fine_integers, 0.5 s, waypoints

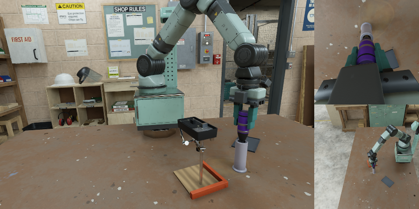R 402 260 180, 0 -1 -100, -87 -49 1, 36. Camera 917 -73 391, -97 7 -24, 8 100 -4
40197,25962,18005,27077,-15791,-21,3632

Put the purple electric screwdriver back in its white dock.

40115,25940,17702,27085,-15781,-36,2644
